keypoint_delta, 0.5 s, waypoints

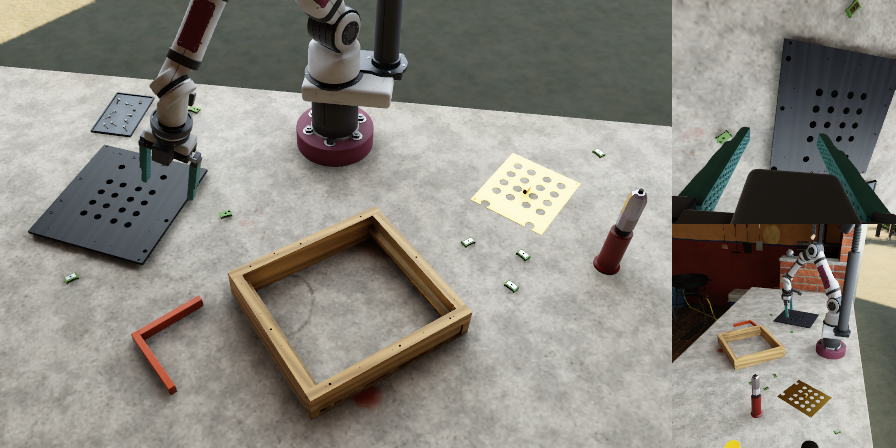R -310 858 896, -22 97 10, -93 -24 28, 80. Camera 966, 0 73 68, 100 0 0

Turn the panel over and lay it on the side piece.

R471560524494501493497498500
